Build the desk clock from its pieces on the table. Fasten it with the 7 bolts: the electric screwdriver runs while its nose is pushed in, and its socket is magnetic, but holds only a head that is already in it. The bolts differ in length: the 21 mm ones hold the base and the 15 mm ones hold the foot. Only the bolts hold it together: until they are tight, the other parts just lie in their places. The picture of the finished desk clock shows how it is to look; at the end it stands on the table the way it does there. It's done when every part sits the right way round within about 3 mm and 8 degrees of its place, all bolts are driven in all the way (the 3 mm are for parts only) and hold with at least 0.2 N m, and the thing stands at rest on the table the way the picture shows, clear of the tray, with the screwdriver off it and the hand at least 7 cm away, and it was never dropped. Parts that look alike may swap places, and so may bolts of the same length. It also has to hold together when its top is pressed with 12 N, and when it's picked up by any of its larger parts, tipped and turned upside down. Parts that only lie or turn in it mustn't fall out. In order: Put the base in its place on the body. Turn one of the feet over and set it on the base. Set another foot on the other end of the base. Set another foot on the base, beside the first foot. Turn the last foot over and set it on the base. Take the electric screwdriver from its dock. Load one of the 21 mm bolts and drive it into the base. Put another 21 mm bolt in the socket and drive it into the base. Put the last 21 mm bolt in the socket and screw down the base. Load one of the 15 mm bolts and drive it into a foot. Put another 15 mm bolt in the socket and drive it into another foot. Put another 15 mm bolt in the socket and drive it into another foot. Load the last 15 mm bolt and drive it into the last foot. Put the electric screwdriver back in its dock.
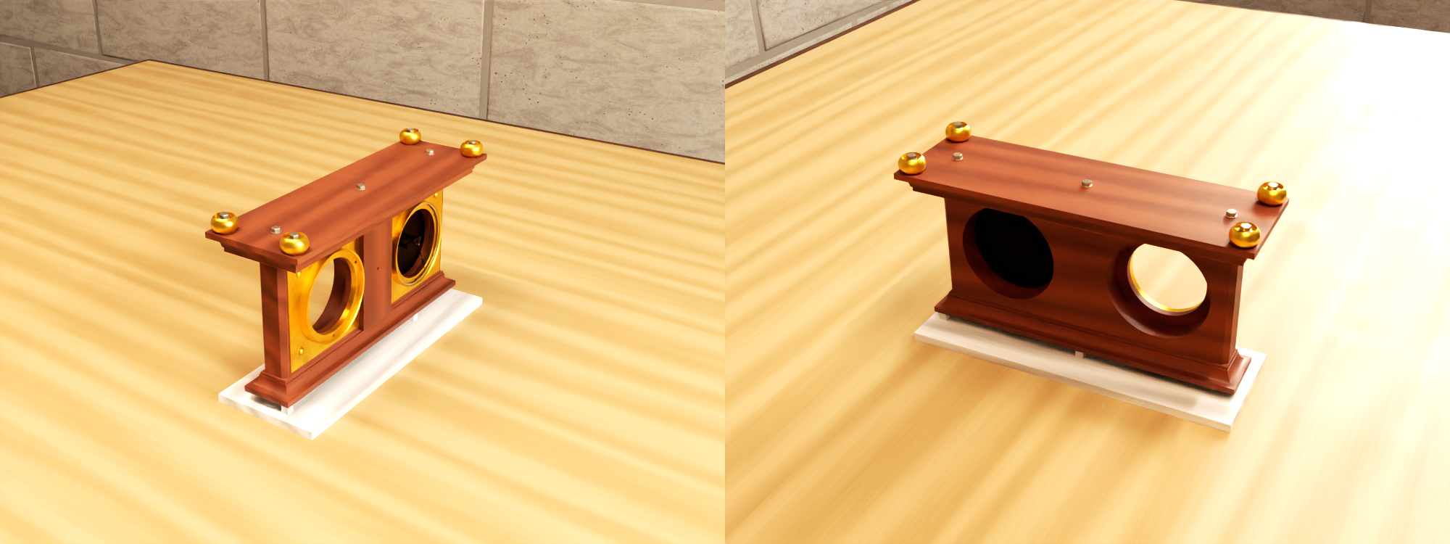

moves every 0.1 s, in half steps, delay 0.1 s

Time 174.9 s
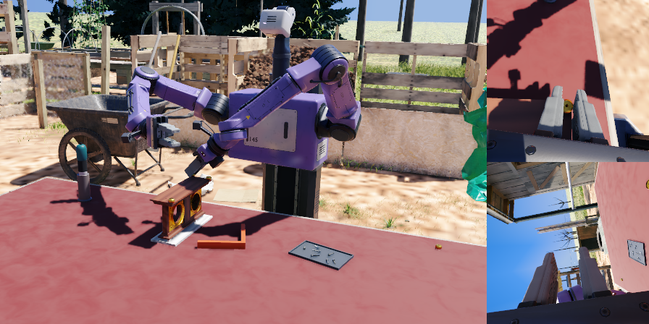C516 R452580579562502422499600501030e407555701 L458617614440573534550500587017e561528600

L500506500
L500508500
L500508500
L500500500
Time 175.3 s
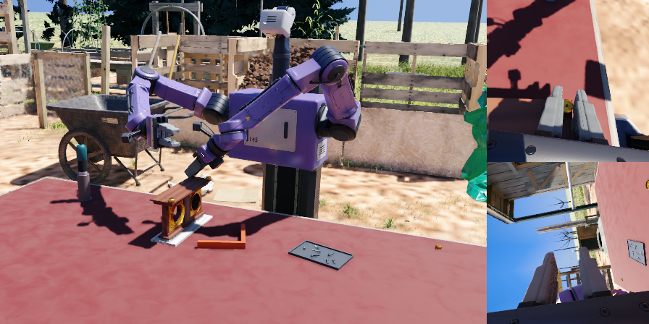C516 R452580579562502422499600501030e407555701 L458618613440573534550500587017e560529599

hold
hold
hold
hold
hold
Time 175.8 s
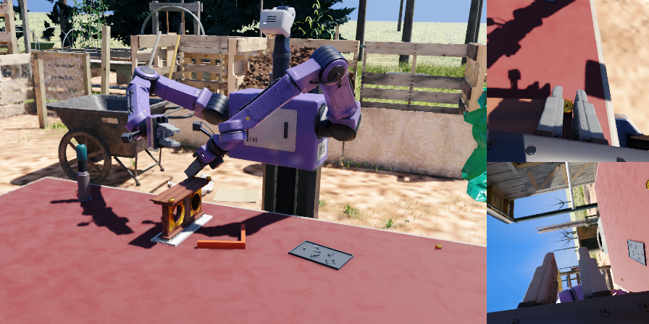C516 R452580579562502422499600501030e407555701 L458618613440573534550500587017e560529599

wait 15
L500500500500500500515
L500500500500500500513
hold
hold
hold
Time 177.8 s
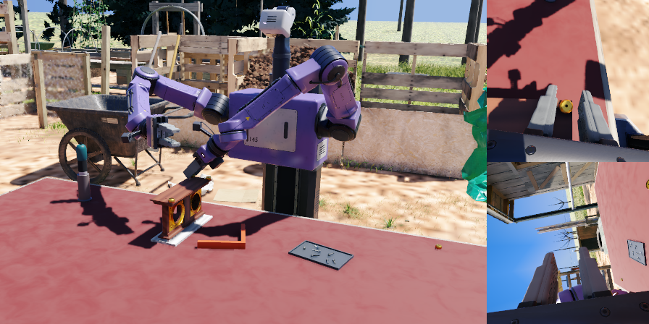C516 R452580579562502422499600501030e407555701 L458618613440573534550500587030e560529599

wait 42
L500494500
L500486500
L502472499
L506458499500502500505
L521454493500506500500
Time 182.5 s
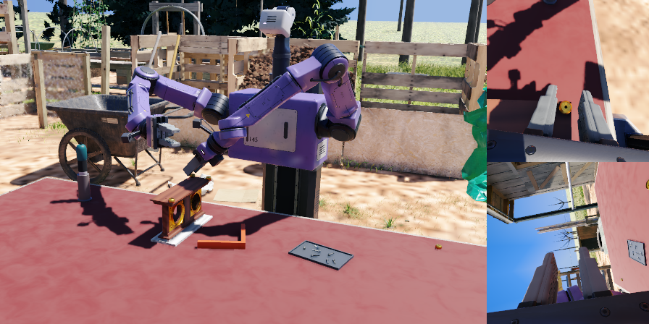C516 R452580579562502422499600501030e407555701 L458615613440573534550500587033e561528600

L543460486500512500500
L567478478500518500500
L589496471500526500500
L604514470500530500500
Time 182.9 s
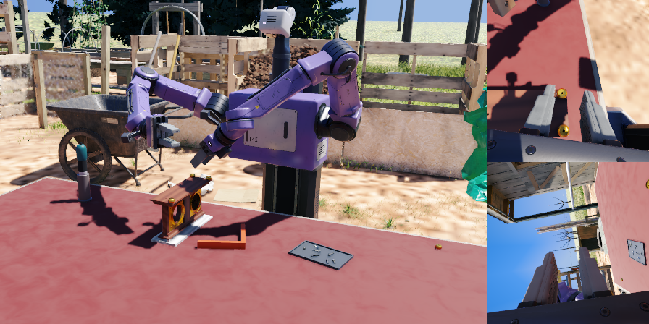C516 R452580579562502422499600501030e407555701 L466608611443573538557501582035e568524601

L612522468502534499504
L615524468502534499500
L616520468502534499497
L615520468500534500500
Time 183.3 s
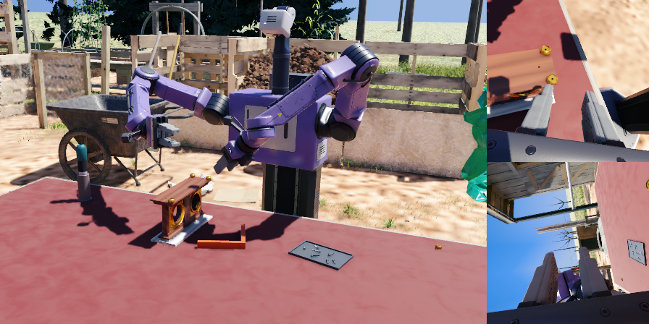C516 R452580579562502422499600501030e407555701 L487611605452572549572501569038e581526596

L615520468499534498500
L615522466499536498500
L619522464501536497500
L620522461501534497500
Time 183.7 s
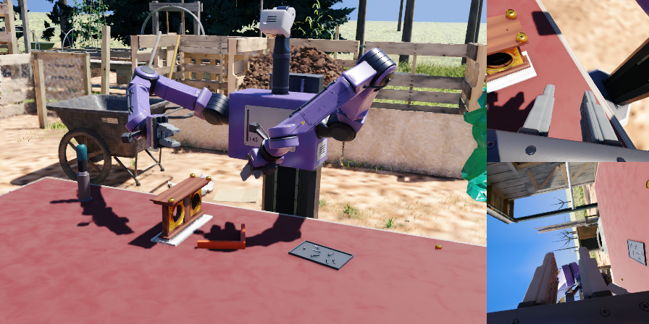C516 R452580579562502422499600501030e407555701 L508615599463572558585501553036e593530593

L620522461499534498500
L619524459499534498500e545524492
L620526461499536498500
L618526462501536497500
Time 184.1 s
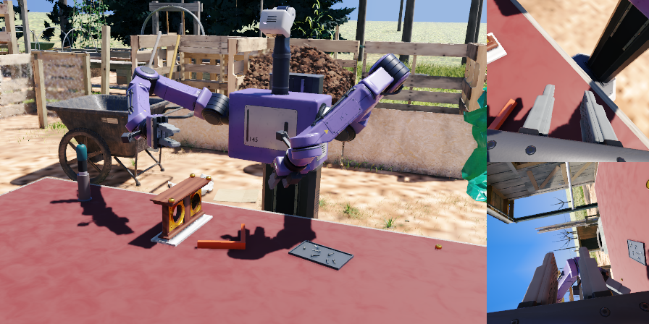C516 R452580579562502422499600501030e407555701 L530619592476573564594501534036e602533592

L617522460501534497500
L617520460502534499500
L620520461500534500500e533520498
L623520462499536498500
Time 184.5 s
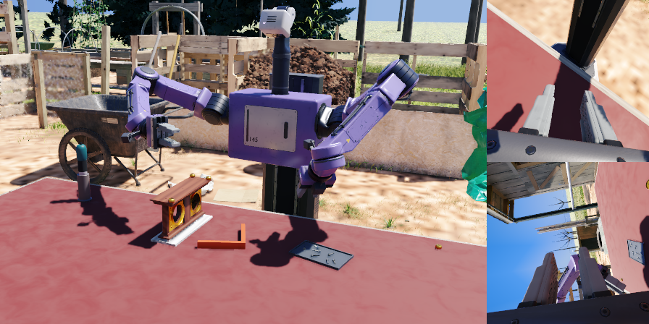C516 R452580579562502422499600501030e407555701 L552623585490572569599501514036e609537591

L622520460499536498500e530520500
L621522456499534498500
L621524456499534498500
L622526458501534497500e526524498
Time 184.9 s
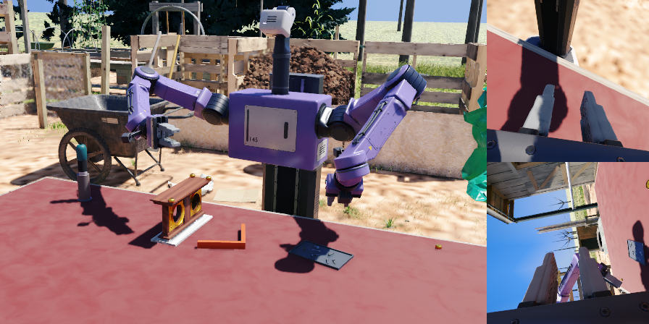C516 R452580579562502422499600501030e407555701 L574626577504573569600501493036e615541591

L622524460501536497500
L622522460499536498500
L621520458499536498500e530528502
L618520458499534498500
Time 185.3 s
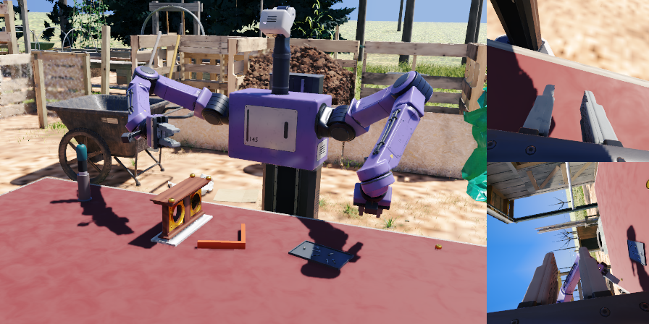C516 R452580579562502422499600501030e407555701 L597631569519573566596501472036e619545591

L617522460499534498500
L617522460500534500500e536534508
L617520460500534500500
L611518461499532498500e537540510
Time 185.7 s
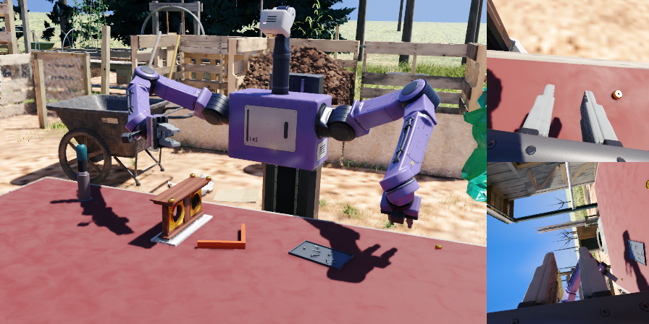C516 R452580579562502422499600501030e407555701 L618634561532573561588502453036e626551592

L600516463499530498500
L579514469499524498500
L557510479499518498500
L532506488499512498500e514518504
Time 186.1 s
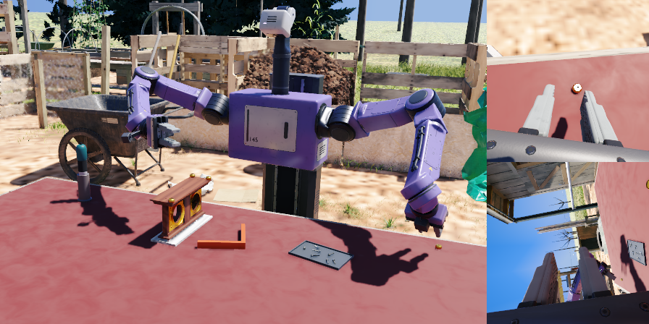C516 R452580579562502422499600501030e407555701 L635637555541573555579501439036e632557594

L515502494
hold
hold
hold
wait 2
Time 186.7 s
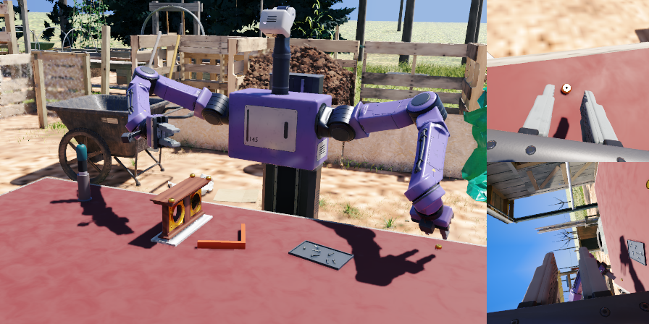C516 R452580579562502422499600501030e407555701 L638638554544573553577501436036e633559594

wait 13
L502504504
L506510506500500500497
L513520516500500500507
L519528524
L522536529
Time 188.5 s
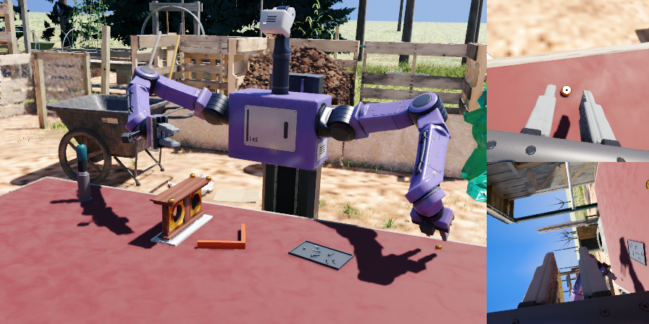C516 R452580579562502422499600501030e407555701 L640640555544573553577501436033e634560595

L524536528500500500497
L519532524500500500507e523526517
L513526516
L507522510
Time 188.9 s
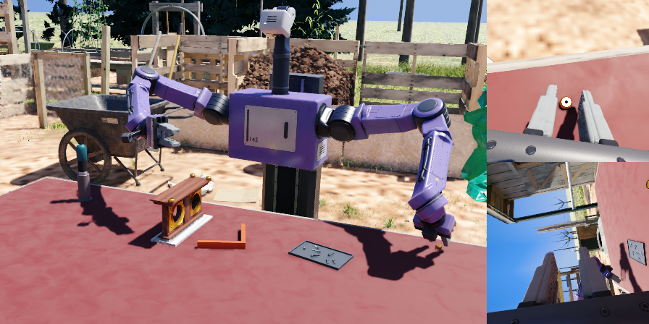C516 R452580579562502422499600501030e407555701 L644646560544573553577501436030e639564599

L503516505
L502510504
L501506502
hold
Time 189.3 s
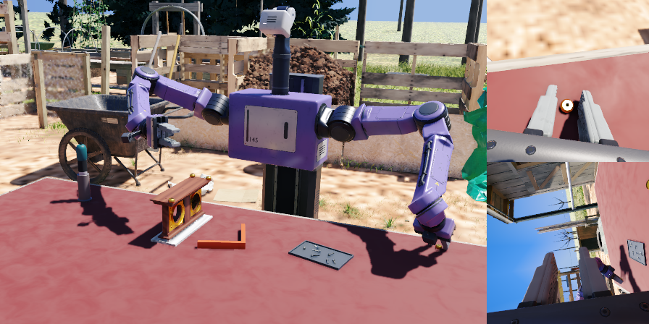C516 R452580579562502422499600501030e407555701 L644649561544573553577501436030e640567599

hold
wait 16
L500500500500500500495
hold
L500500500500500500495
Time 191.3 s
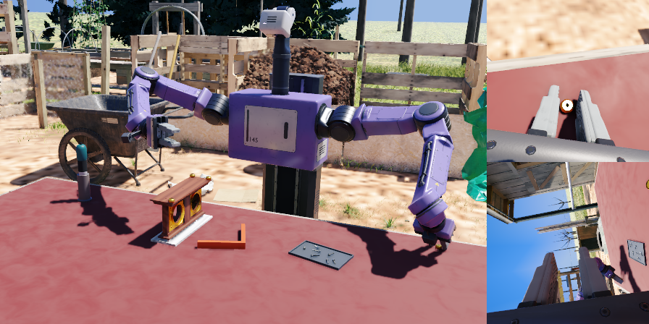C516 R452580579562502422499600501030e407555701 L644650561544573553577501436025e640567599

hold
L500500500500500500495
hold
L500500500500500500495
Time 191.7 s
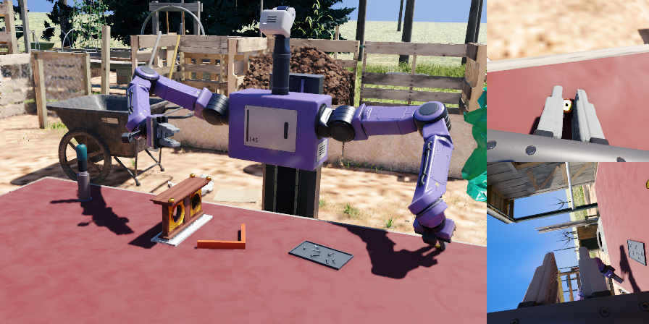C516 R452580579562502422499600501030e407555701 L644650561544573553577501436017e640567599

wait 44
R502498499501502502500 L500494500
R503494496503506501500 L500486500
R507482492506512503500 L494474501501502502500
R512472489510520506500 L482462500502506504500e499478507
R521464484514526509500 L463452499503514505500
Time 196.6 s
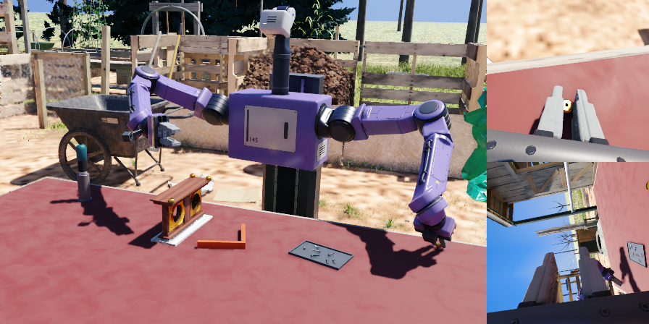C516 R452579578560504420498600503030e407554702 L644647561544573553576501435017e640566600

R525462480516532509500 L445446500506522508500
R531466477521532509500 L427446498508530511500e481462494
R532476476525532509500 L410450498510534515500
R537488476531528506500 L402454498509536518500
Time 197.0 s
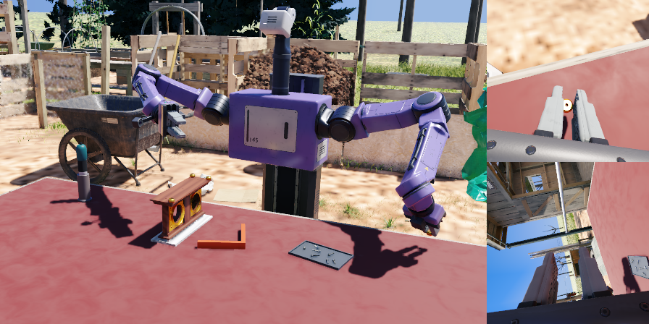C516 R457572575544515411494599513030e407553702 L635638561547574549567506426017e638559600

R541498476533524503500 L395458499509536520500e471470484
R548514475536516499500 L392462501510534522500
R554530474536510495500 L390464502509532525500
R557544474535502488500 L386466504510528527500e466478479
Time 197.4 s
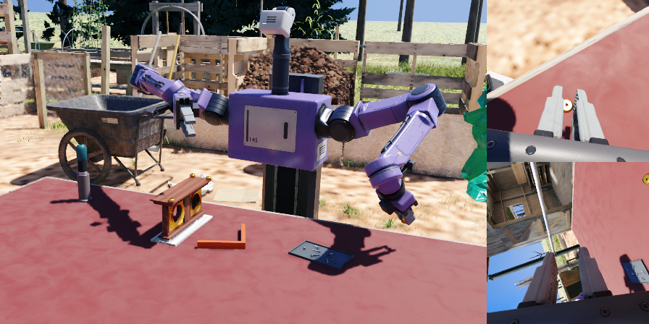C516 R465571570530534411495594534030e409550693 L617631560549577542547517414017e633553597

R558554476534494484500e519488433 L383466506511526528500
R553564481532486479500 L382470508511522530500
R550572483528480476500 L381470507511520533500
R544578485524476473500 L380472505511516537500
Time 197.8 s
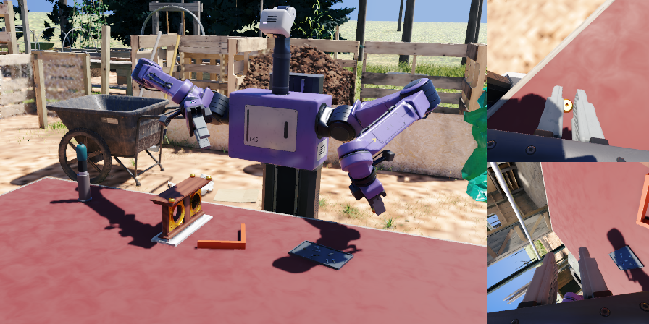C516 R475581565535550421502584554030e413547681 L596625561543582539528529409017e626549593

R543582486522476473500 L378472506512512539500e463496477
R537580489518476474500 L378474504514508540500
R534574491515478476500 L378472504514504540500
R524558494510482481500 L378472504515500542500e460506476
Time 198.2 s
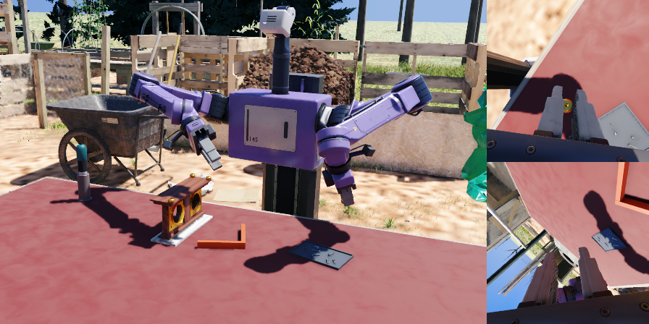C516 R483596562554553435506574566030e411559671 L573620562527586542511541409017e618547589

R516540496507488487500 L378472506515496542500
R508520498 L383476506515492542500
R504508500501498497500 L386478504515488542500
L391480504517486541500
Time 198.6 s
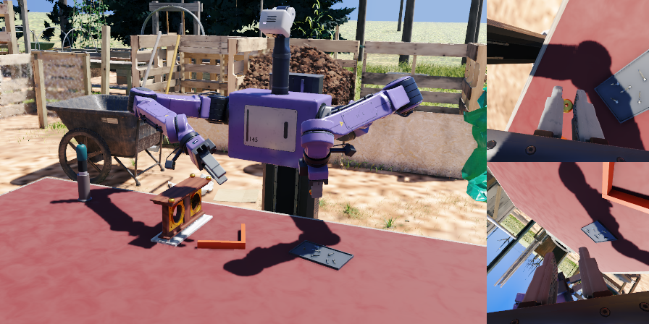C516 R487604561564551443507570571030e411569667 L551615563506586551501551414017e610548585

L394482504517484541500e480528479
L398484504516480539500
L403486504516478539500
L408486501515476537500
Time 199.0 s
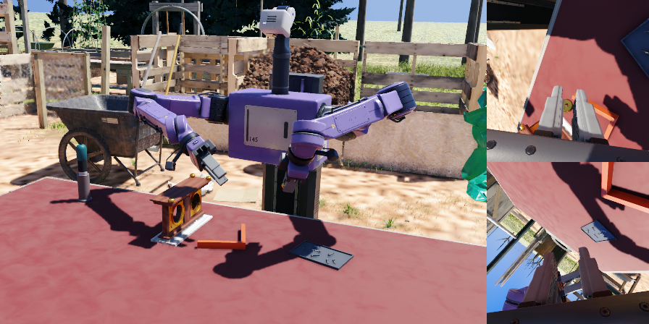C516 R487604561565551443507570571030e411570667 L530612564481579559495559419017e606551581

L412486501514474535500
L416488499516472534500
L419490498515470533500
L427492496514472531500
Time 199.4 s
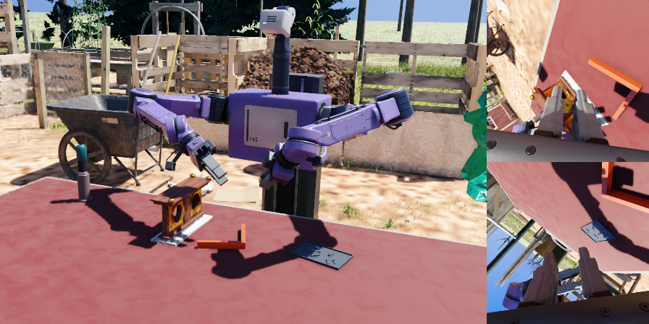C516 R487604561565551443507570571030e411570667 L514610565456566561493565424017e604555579

L435492496512476527500
L451494497510480522500
L464496496507486517500
L482498496
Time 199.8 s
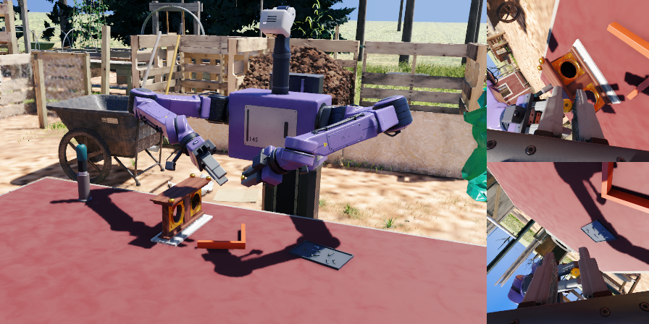C516 R487604561565551443507570571030e411570667 L501608565438552558492570429017e603560577

L491498496502496504500
hold
L500500500500498500500
hold
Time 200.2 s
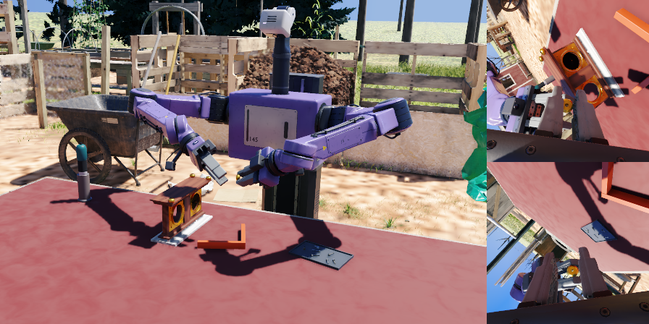C516 R487604561565551443507570571030e411570667 L498608565434549557492571430017e603561577

hold
hold
hold
hold
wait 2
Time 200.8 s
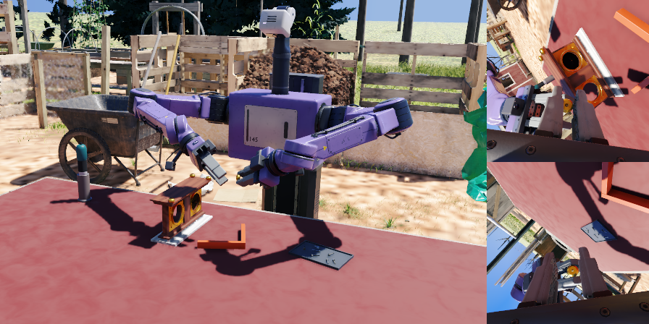C516 R487604561565551443507570571030e411570667 L498608565433549556492571430017e604561577

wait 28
R506500499
R513502500500500500503
R526502498
R537500496500500500496
R537498496
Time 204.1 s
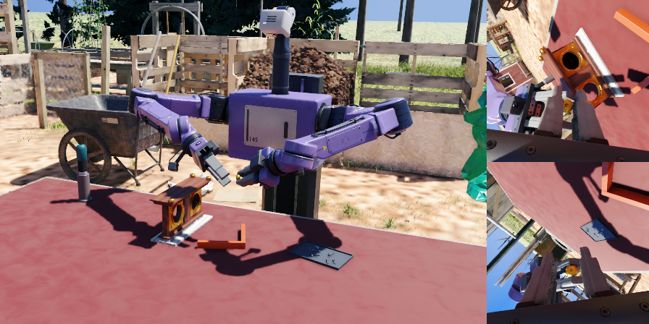C516 R490605561565551443507570571031e411569666 L498608565433549556492571430017e604561577

R532500497
R521500498
R512500498
R506500499
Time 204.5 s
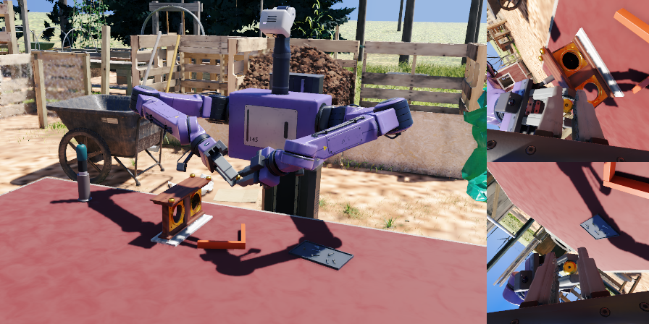C516 R495605560565551443507570571027e414567662 L498608565433549556492571430017e604561577

hold
hold
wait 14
R500498500500500500495
hold
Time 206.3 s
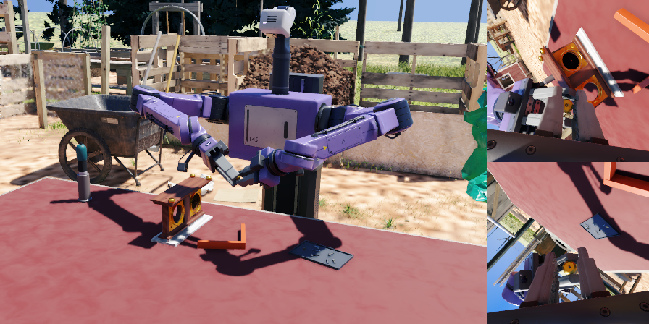C516 R496605560565551443507570571027e414567662 L498608565433549556492571430017e604561577

R500498500500500500495
R500500500500500500495
R500500500500500500495
R500500500500500500495
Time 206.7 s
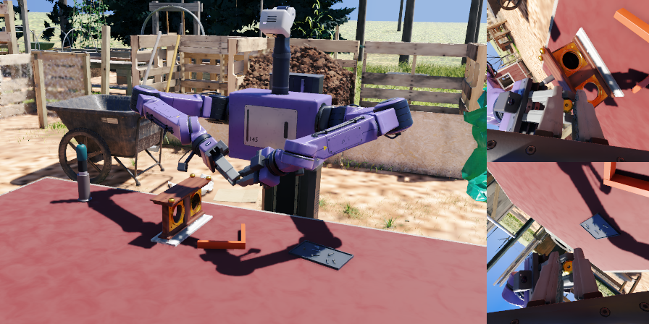C516 R496605560565551443507570571018e414567662 L498608565433549556492571430017e604561577

hold
R500500500500500500495
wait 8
L500500500500500500514
hold
hold
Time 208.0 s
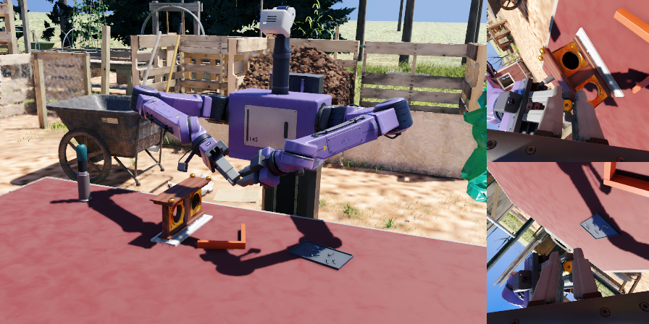C516 R496605560565551443507570571017e414567662 L498608565433549556492571430030e604561577

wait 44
R498500501
R492500502501500502500 L507500501
R485500501502498504500 L517500498500500500513
R474500502504496507500 L536502495496500497500
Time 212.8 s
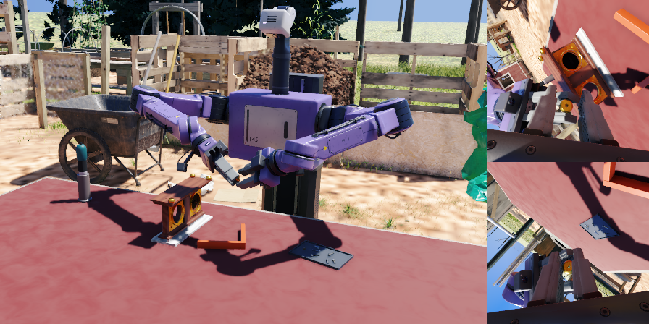C516 R495605560564552444506570571017e414567662 L499608565433549556492571430031e604561577

R465502503507492512500 L553506490493500495536
R456506503513490520500 L567512485485500490500e546498519
R453508505517486527500 L573516479478500484519
R452508503517484532500 L575522476473498478500
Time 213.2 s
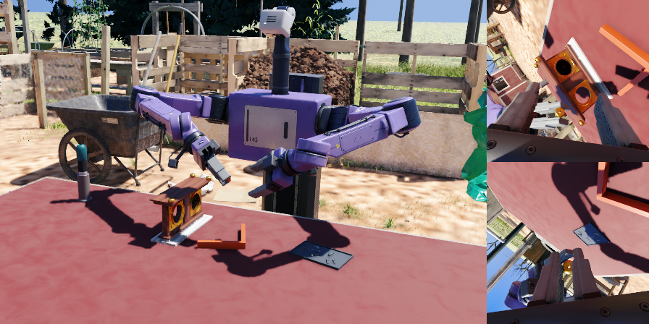C516 R488606561562560450497566575017e413567663 L509610562435555553495566425087e610560579

R452508503514482535500 L577524470468498474500
R452508503513482536500 L579526469469496471500
R452508503511480537500 L579526469468496469500
R454508502508480536500 L581524468471494468500
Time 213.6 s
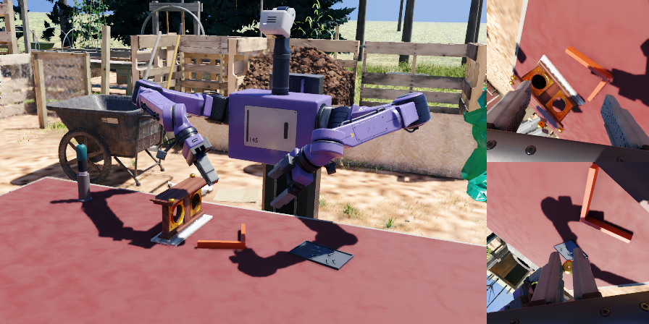C516 R479607561552577462475556579017e416562661 L523614557444573539506551414091e618558584

R455504501505480538500 L581524468473492467500
R456506498502480538500 L577524470475490466500e526490520
R456506498499478537500 L575524471474490464500
R456506498496478536500 L574522469476488463500
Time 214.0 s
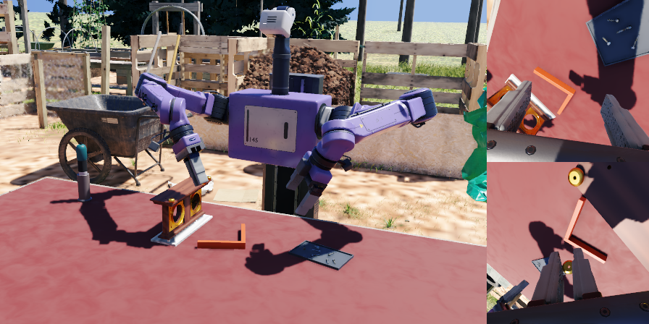C516 R471608561537588470452545575017e421556658 L538619551459588523519533408091e624555589

R456506498495478537500 L574520469478486462500
R457502496492478536500 L574518472480486463500
R457502496489478535500 L572516473483486464500
R459502495488476533500 L564516475486486465500e497486506
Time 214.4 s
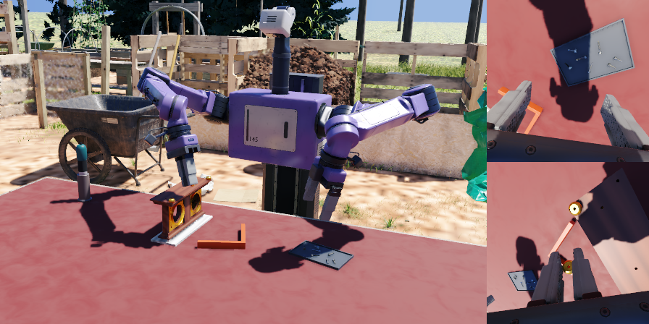C516 R464609560520594471433535565017e423551657 L552622545479597508533515407091e627553592

R460504494486476533500 L552512479489486470500
R460502494485476531500 L538510487490490478500
R460500494482476530500 L526506493494494485500
R463498495481474528500 L514504497
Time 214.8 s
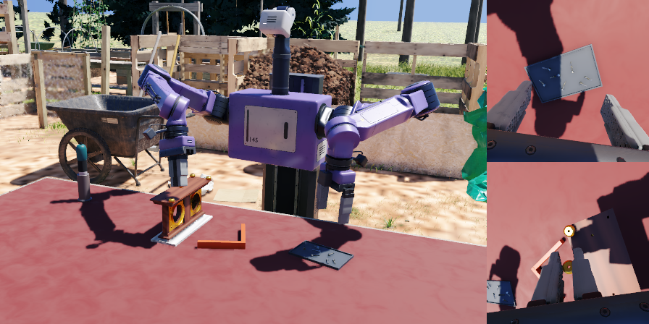C516 R457609559506593465418525551017e424549658 L562624541495600500541502409091e627551593

R463500495480474526500
R465498494479474525500
R465498494476474524500
R468498492476472522500
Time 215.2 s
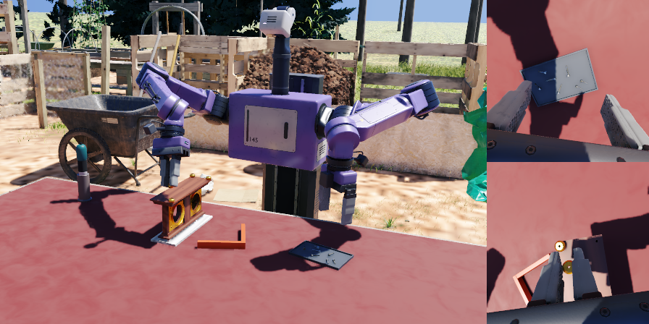C516 R450609558498588453407515534017e421548662 L563625541497600499542501409091e627550593

R468496492476472522500
R471498493475472520500
R471498493475474518500
R475498495476476515500
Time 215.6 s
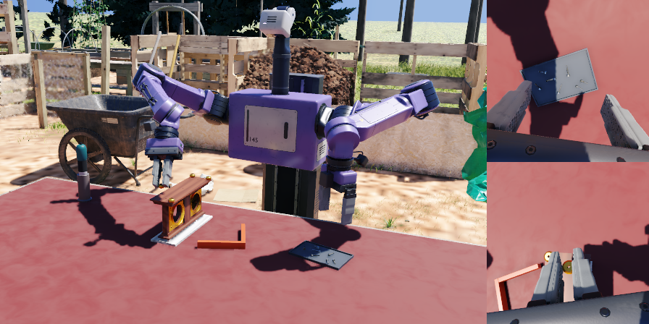C516 R445609557496579439401506515017e417549668 L563625541497600499542501409091e626550593

R478498496480480513500
R483498498485484510500
R490500498492490506500
R496500500495494503500
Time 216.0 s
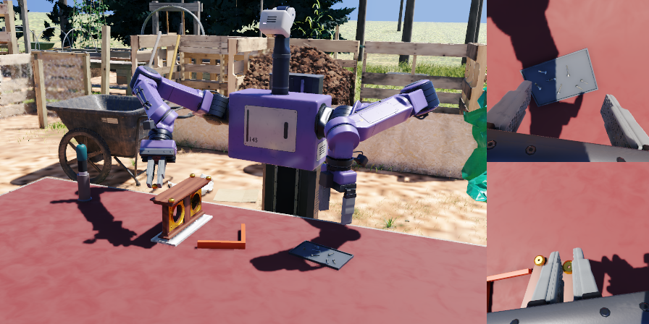C516 R441608557498571430400499502017e413552673 L563625541497600499542501409091e626550593

R500500500498498501500
hold
hold
hold
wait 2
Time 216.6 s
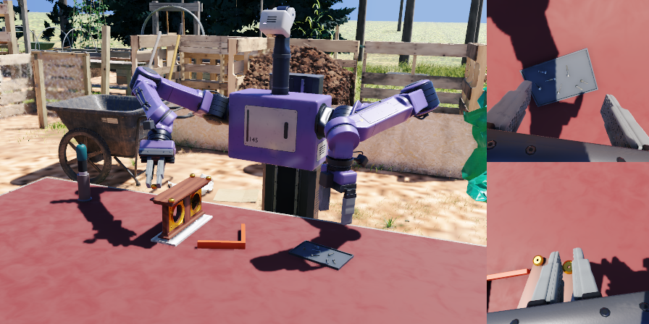C516 R441608557498571429400498501017e413553673 L563625541497600499542501409091e626550593

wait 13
R500504500
R499510498
R499520498
R501528497
R502528499
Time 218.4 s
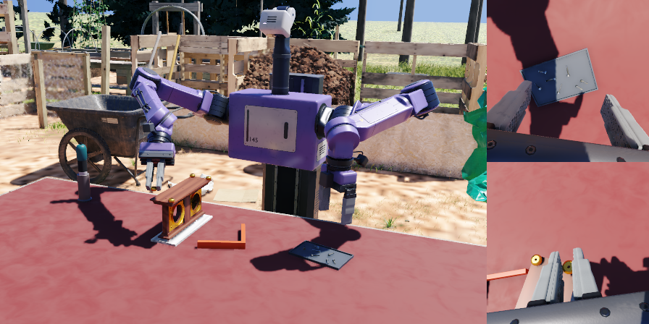C516 R441611557498571429400498501017e413553673 L563625541497600499542501409091e626550593

R502522499
R500512500
hold
hold
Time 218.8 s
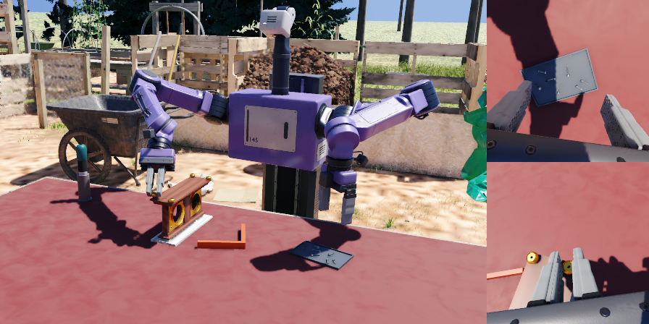C516 R441614556498571429400498501017e413555672 L563625541497600499542501409091e626550593

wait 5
R500500500
R500504500
R500506500
R500508500
R500508500
R500508500
